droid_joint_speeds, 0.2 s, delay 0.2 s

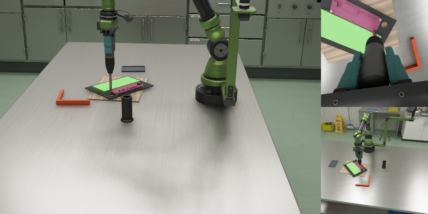R joints -6 21 -10 90 -20 83 -21, 434 -16 197, 0 0 -100, 14 99 0, 38. Camera 156 1829 712, 4 -92 -38, -100 -4 1

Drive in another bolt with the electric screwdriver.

[0.00, 0.00, 0.00, 0.00, 0.00, 0.00, 0.00, 0.70]
